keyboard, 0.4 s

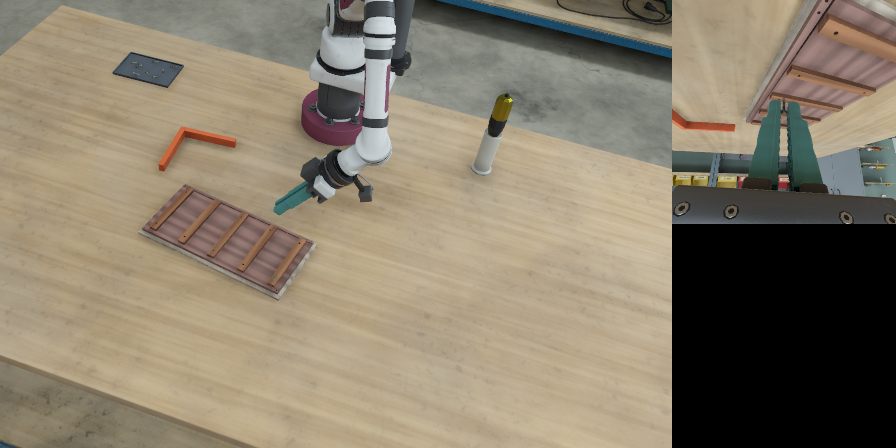R -24 944 870, -65 76 6, -15 -4 -99, 6. Camera 1781, 7 75 66, 100 -9 0

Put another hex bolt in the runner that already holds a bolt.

> d41 f24 s38 i1 q7 j7 x6
